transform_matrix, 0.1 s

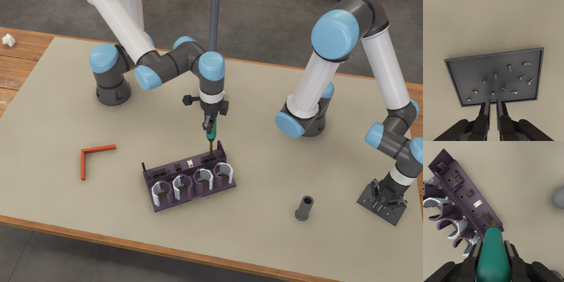R 312 64 972, -1 -1 -100, -100 8 1, 36. L 410 680 802, 17 -11 -98, 57 82 0, 10. Camera 1122 219 2011, -58 -11 -81, -19 98 0
right matrix: -0.084 -0.996 -0.012 0.312 -0.996 0.084 -0.009 0.064 0.010 0.011 -1.000 0.972; gripper: 0.036
left matrix: -0.804 0.570 0.172 0.410 0.558 0.822 -0.115 0.680 -0.207 0.004 -0.978 0.802; gripper: 0.010

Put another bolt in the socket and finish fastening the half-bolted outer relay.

right matrix: -0.084 -0.996 -0.011 0.312 -0.996 0.085 -0.009 0.064 0.010 0.010 -1.000 0.974; gripper: 0.026
left matrix: -0.804 0.569 0.173 0.411 0.558 0.822 -0.113 0.679 -0.206 0.006 -0.978 0.800
